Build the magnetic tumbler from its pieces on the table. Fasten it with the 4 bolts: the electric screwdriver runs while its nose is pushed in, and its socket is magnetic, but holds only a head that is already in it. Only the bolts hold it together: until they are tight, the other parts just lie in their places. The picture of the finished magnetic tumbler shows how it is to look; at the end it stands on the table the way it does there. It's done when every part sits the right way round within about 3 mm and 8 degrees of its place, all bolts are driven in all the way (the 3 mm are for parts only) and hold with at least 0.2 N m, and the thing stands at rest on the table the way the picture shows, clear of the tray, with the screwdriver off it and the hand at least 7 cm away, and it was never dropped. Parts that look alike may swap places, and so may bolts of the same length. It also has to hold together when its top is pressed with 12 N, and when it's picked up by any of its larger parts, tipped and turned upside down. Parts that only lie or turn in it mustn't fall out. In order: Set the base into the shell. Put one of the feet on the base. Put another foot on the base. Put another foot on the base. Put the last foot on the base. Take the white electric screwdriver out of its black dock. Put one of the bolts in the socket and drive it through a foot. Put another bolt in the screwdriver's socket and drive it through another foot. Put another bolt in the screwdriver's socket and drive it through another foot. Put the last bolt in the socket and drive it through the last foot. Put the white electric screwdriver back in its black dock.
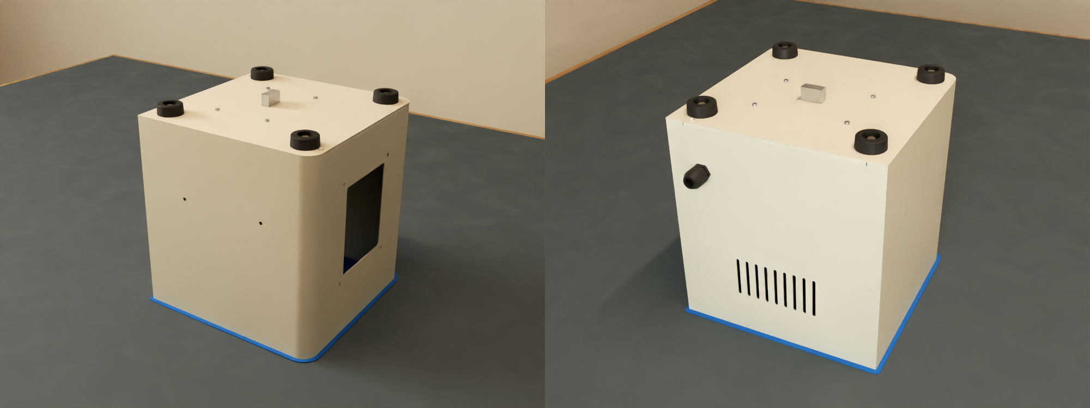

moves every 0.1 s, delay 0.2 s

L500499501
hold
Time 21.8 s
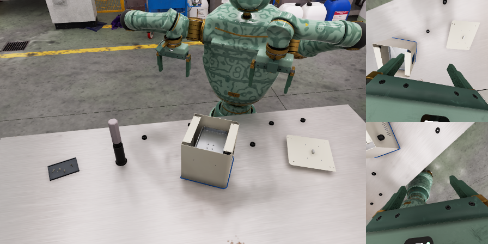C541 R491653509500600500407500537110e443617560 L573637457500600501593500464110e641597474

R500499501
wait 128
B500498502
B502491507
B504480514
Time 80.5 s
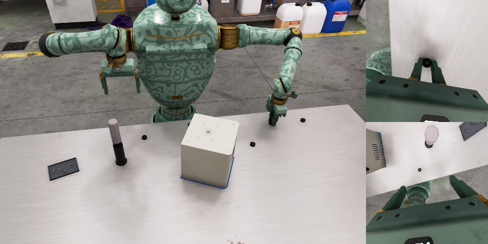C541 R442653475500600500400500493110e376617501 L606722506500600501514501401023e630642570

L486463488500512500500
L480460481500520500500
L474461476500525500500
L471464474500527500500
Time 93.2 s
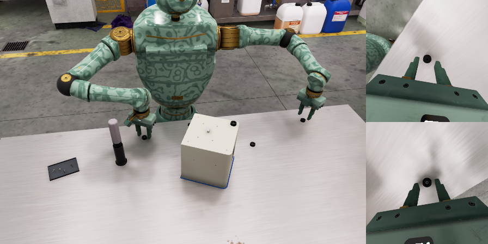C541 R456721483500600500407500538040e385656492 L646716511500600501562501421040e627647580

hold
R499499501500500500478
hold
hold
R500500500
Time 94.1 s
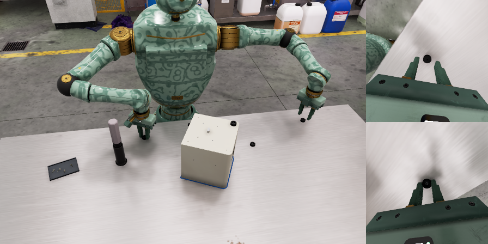C541 R456721483500600500407500538022e384656492 L646716511500600501562501421040e627647580

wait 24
R500497500
R502487498500501500500
R505474495500504500500
R511465490500512500500
R516461484500520500500
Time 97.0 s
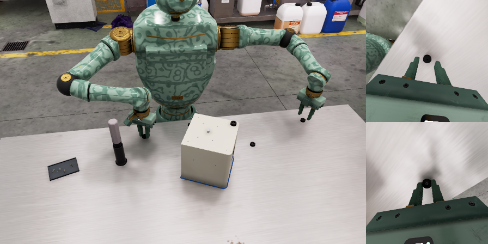C541 R457717482500600500408500539022e385655492 L646716511500600501562501421040e627647580

R521462479500525501500
R523465476500527501500
R523467474500527500500
R522467472499527499500
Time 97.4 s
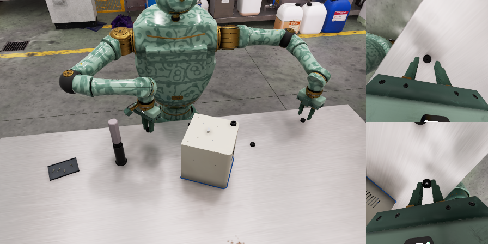C541 R464701474499600500425499566022e391648486 L646716511500600501562501421040e627647580

R523469472499527500500 L500499500
R525470472499527500500
R526472471499527500500e532488490
R526473470499527500500
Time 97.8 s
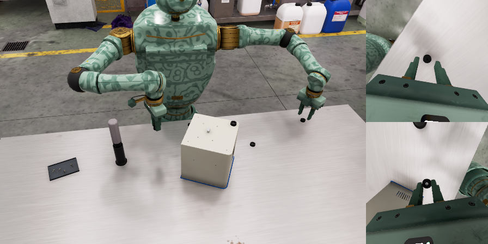C541 R475686461499600500462499593022e406640479 L646716511500600501562501421040e627647580

R525475470499527500500
R525476469499527500500
R526477469499527500500
R528480469499526500500
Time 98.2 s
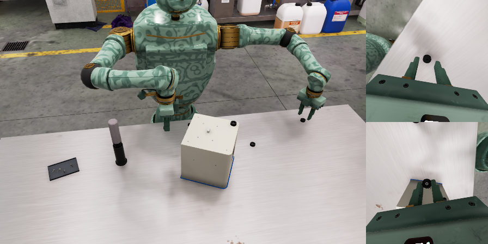C541 R485676449499600501498499600022e417635476 L646716511500600501562501421040e627647579

R527486468499522500500
R524493470498517500500
R516503478498509500500
R509510487498503499500
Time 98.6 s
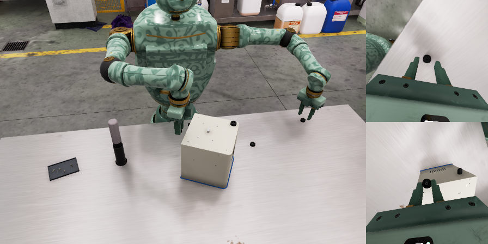C541 R496668435499600502533499594022e436629475 L646716511500600501562501421040e627647579

R503509494
hold
hold
hold
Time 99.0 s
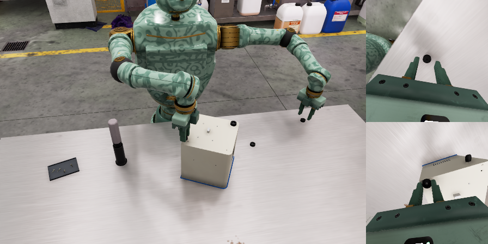C541 R500671430500600500538500592022e445629476 L646716511500600501562501421040e627647579

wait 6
R502501500
R503503500
R504504500
R504503500
